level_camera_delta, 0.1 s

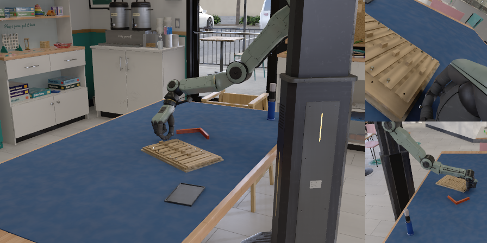R -80 626 1837, 12 99 -12, -69 0 -72, 0, tips 22 48 128, 26 62 130, 8 54 76, -13 51 68. Base. Camera 637, 0 28 96, 100 1 0

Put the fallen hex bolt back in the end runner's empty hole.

R500497500t501506497i500495497m500500500r500500500 B500500500
